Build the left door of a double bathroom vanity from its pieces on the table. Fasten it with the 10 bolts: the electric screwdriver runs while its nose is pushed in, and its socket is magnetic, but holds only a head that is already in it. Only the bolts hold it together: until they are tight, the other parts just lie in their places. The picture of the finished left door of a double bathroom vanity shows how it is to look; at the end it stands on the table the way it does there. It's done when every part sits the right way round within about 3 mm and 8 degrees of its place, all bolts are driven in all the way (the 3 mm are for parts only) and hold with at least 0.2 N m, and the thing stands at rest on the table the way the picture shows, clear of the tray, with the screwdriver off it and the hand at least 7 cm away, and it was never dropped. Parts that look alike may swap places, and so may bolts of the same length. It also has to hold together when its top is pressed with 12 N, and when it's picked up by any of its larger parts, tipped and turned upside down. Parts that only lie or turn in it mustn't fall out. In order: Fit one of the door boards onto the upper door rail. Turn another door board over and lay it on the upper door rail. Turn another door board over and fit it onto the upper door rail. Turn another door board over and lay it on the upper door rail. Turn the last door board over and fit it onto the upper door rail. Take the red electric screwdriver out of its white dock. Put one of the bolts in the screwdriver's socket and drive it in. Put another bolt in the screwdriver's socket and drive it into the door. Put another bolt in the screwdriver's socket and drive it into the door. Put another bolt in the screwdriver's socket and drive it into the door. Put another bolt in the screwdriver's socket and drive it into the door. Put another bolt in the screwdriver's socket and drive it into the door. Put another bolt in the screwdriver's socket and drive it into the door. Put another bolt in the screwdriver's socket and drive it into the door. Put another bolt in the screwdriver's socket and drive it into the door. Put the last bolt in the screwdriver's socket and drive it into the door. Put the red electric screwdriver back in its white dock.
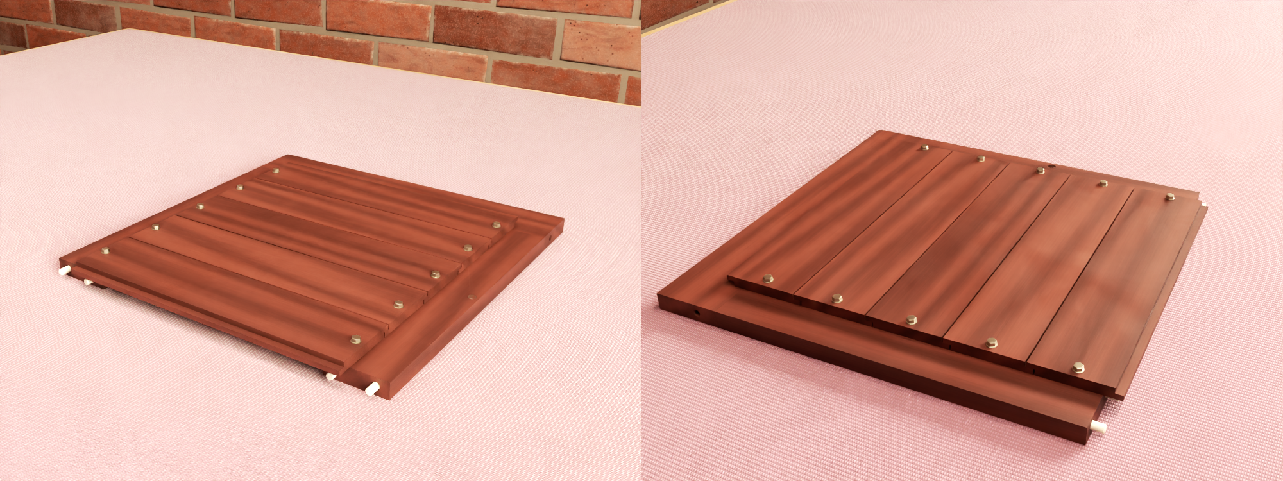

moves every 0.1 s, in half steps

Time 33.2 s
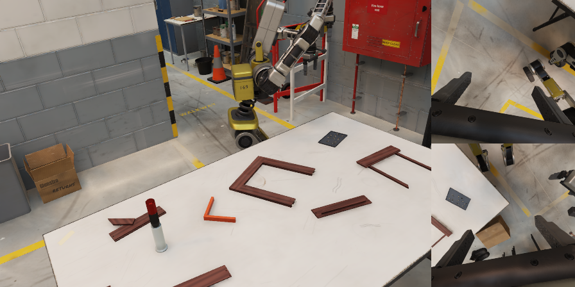C529 R640629750500600500497500600105e603608698 L636697816500600500432500427110e582638863

R504516479500512500500e498494470
R508528460500522500500
R513538443501534501500e497496431
R521550429501542501500
R522558419501546501500
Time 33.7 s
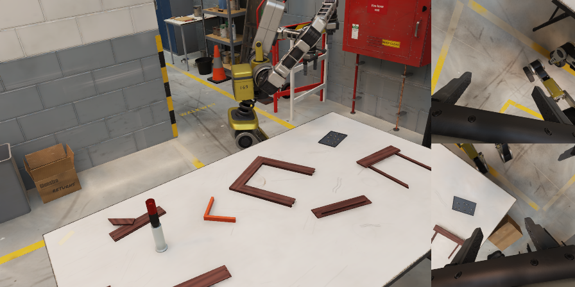C529 R642637738500600500522500598076e603607683 L636697816500600500432500427110e582638863

R522564413501550501500
R521564412501550501500
R521564412500550500500e487518427
R522564413499550501500
R522562413500550503500
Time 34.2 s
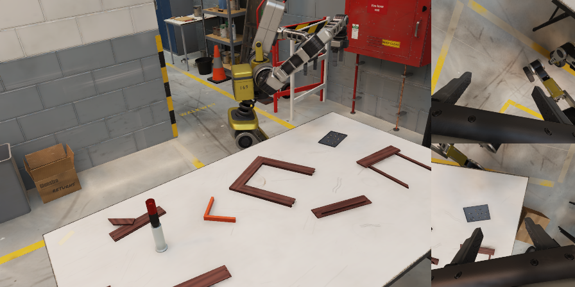C529 R648655714499600501565500576076e601613661 L636697816500600500432500427110e582638863

R521562415501548501500
R519560413500548500500
R521558412499550501500
R521558412500550503500
R521560415500550503500
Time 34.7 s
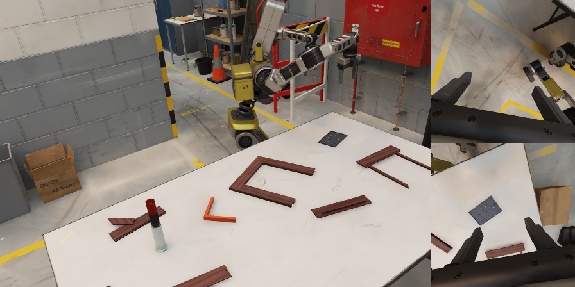C529 R654672690498600502592501538076e597622645 L636697816500600500432500427110e582638863

R519558413499550501500
R519558413499548501500e491550455
R519560413499548501500
R521562415499550501500e494554466
R521560418499550501500
